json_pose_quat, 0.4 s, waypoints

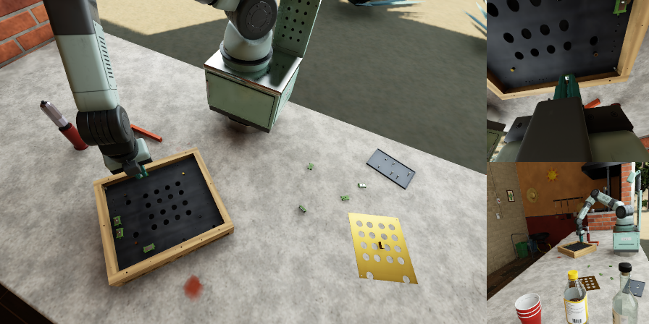R 436 -139 88, -7 -10 -99, 80 -60 0, 6. Camera 604 231 644, -51 -19 -84, -44 89 6
{"arm": {"position": [0.436, -0.139, 0.088], "rotation": [0.030, 0.894, 0.444, -0.056], "gripper": 0.006}}

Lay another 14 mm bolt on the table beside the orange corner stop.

{"arm": {"position": [0.438, -0.139, 0.080], "gripper": 0.000}}
